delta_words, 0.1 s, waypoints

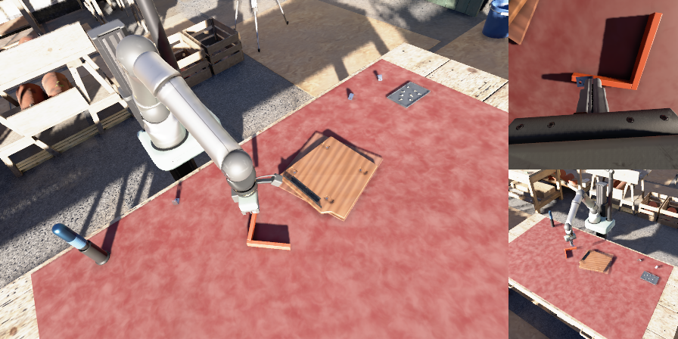R -104 726 435, 6 100 5, 6 4 -100, 0. Base. Camera 808, -11 77 62, 99 15 0

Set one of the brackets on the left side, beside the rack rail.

R right 90 down 2 away 18 ccw 13 tipright 2 open 1 B500499500
